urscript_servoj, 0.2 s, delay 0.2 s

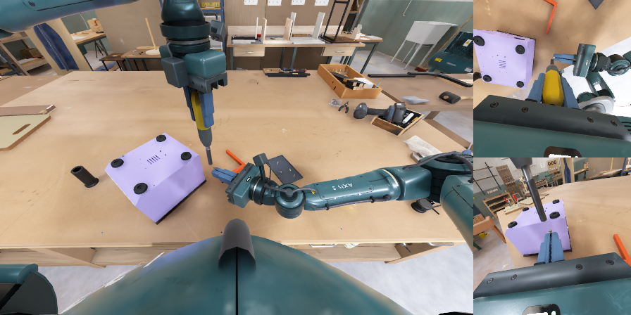R joints 71 38 -108 126 -32 -36 -79, 395 56 181, 53 83 -18, 84 -54 -3, 2. L joints 118 27 -90 100 116 -98 34, 399 72 362, 0 0 -100, -64 -76 0, 29. Torso joints 372. Base. Head 0 46. Camera 110 0 541, 69 0 -72, 0 -100 0
servoj([1.2349, 0.6699, -1.8764, 2.2044, -0.5512, -0.6281, -1.3863]) # right
rq_move(251) # right
servoj([2.0524, 0.4742, -1.5698, 1.7399, 2.0327, -1.7121, 0.5946]) # left
rq_move(188) # left
set_torso([0.372])
set_base([0.000, 0.000, 0.0000])
set_head([0.0010, 0.8034])

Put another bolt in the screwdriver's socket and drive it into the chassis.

servoj([1.2598, 0.6353, -1.8975, 2.2181, -0.4992, -0.6974, -1.4347]) # right
rq_move(255) # right
servoj([2.0521, 0.4675, -1.5676, 1.7367, 2.0328, -1.7114, 0.5979]) # left
rq_move(255) # left
set_head([0.0019, 0.8006])
